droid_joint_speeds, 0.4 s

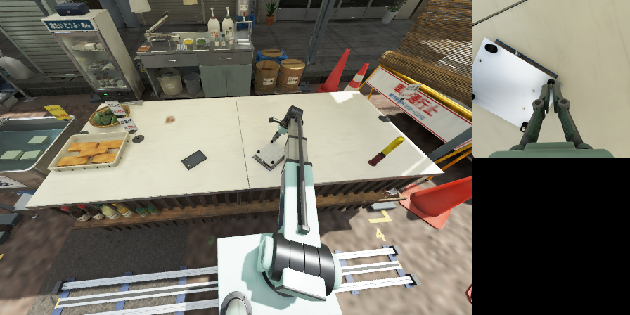R joints 19 85 134 134 18 -85 -90, 760 -170 81, 10 29 -95, 94 -34 0, 6. Torso joints 630. Base. Head -5 52. Camera 29 163 852, 61 -6 -79, -9 -100 0

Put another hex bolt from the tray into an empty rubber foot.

[-0.01, 0.00, 0.000, 0.000, -0.02, 0.01, 0.01, 1.00, 0.000, 0.000, 0.000, 0.000, 0.00, 0.00]
